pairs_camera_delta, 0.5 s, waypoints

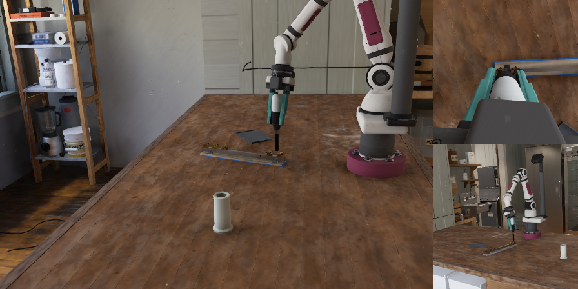R 187 -75 1396, -11 99 9, -81 -14 57, 30. Camera 516, -4 -95 -31

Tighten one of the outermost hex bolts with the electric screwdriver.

position x=+3 y=+2 z=+1 rotation rx=+0.1 ry=+0.0 rz=+0.0 grip=-30
